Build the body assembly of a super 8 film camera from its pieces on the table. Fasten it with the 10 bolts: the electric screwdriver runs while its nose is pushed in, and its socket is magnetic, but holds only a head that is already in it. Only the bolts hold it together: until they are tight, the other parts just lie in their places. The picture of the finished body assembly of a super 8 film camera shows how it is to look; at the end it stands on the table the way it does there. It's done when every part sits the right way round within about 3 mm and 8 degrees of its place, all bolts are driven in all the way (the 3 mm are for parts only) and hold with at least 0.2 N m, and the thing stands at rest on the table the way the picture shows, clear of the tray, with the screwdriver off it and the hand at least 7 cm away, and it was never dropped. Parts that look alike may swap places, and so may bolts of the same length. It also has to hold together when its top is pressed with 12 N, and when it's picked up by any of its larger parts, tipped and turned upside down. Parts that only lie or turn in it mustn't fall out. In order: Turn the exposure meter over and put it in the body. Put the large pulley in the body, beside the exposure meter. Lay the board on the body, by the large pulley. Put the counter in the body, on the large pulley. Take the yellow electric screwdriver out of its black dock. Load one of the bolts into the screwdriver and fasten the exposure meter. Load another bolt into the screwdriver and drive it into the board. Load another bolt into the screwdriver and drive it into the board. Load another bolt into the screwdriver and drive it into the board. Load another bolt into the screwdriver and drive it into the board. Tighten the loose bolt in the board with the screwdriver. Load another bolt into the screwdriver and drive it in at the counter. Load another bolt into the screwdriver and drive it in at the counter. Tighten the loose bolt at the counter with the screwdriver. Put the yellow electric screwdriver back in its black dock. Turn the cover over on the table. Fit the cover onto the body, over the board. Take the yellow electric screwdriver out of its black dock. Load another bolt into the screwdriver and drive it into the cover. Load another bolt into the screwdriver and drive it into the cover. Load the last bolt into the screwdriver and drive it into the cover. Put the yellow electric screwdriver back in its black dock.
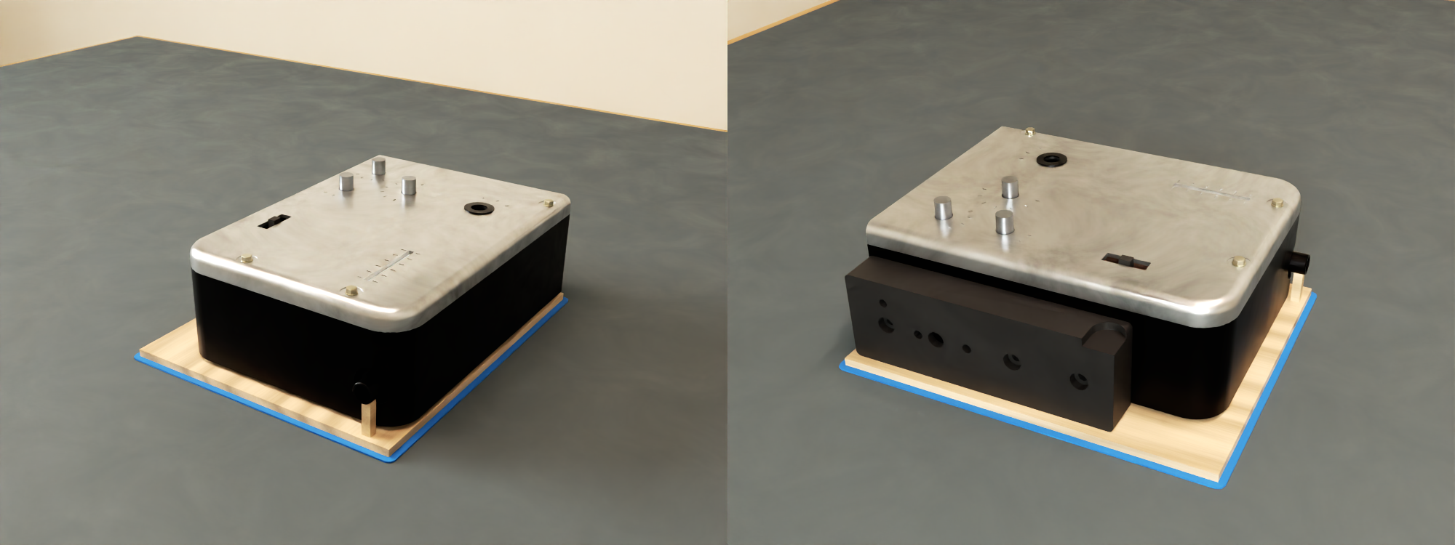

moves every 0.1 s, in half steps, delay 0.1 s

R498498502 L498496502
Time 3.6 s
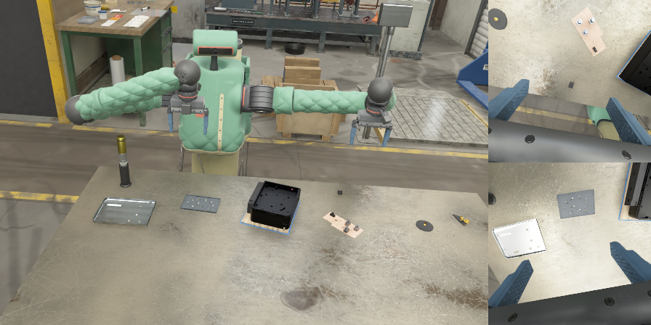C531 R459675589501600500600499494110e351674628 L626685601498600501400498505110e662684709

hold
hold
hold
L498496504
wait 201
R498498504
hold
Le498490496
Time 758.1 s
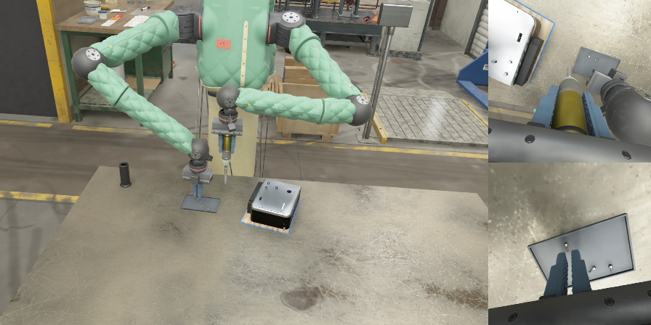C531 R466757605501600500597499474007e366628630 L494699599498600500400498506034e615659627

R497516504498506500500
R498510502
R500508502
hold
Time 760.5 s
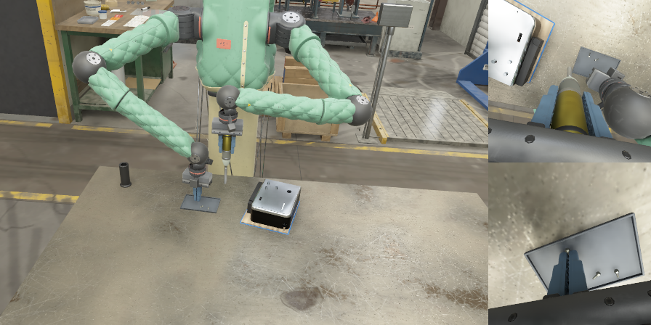C531 R466760606501600499596499471002e365631631 L494699599498600500400498506034e615659627

R518462499503528470500
R523464498505536460500e444524543
R527468494508542451500
R530472493513546445500
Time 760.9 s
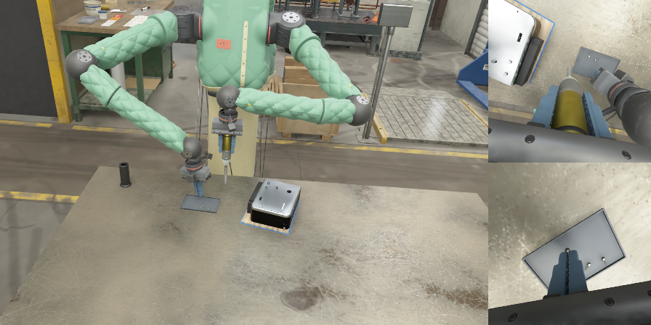C531 R469753605521598500586481453002e355633638 L494699599498600500400498506034e615659627

R532478493517546444500
R532480493521542445500
R530480493525540445500
R530478493529538446500
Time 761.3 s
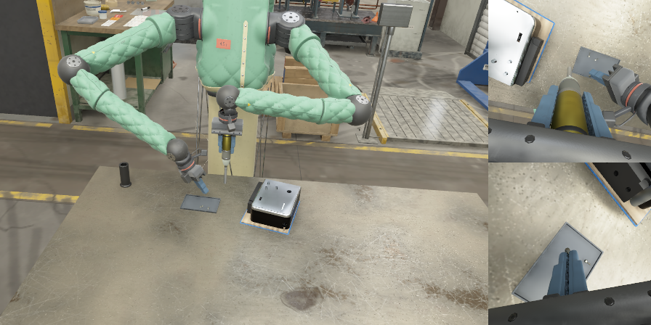C531 R475749603556583499555462426002e343643651 L494699599498600500400498506034e615659627

R527480494531534448500e482594560
R525480496531530448500e490594557
R525478496533526449500e499596553
R525478494537522447500e510598550
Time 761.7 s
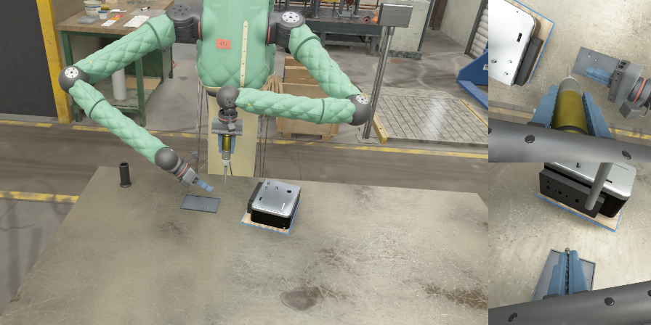C531 R480745601582557497520467408002e337658663 L494699599498600500400498506034e615659627

R525480494539518450500e518602548
R529478495537516451500
R529482497529512460500
R529486499519508473500e534564518
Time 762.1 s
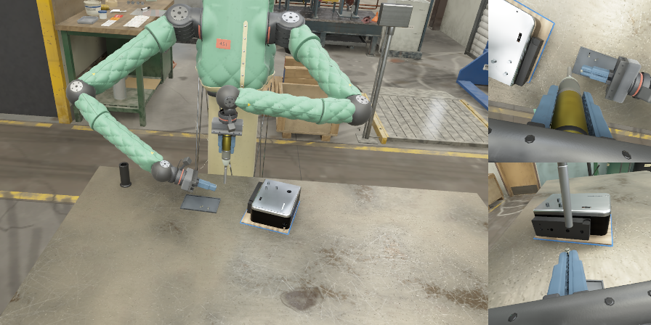C531 R485741600596526496499491400002e339677673 L494699599498600500400498506034e615659627

R528490501511504482500
R522494500
R516498503502500498500
hold
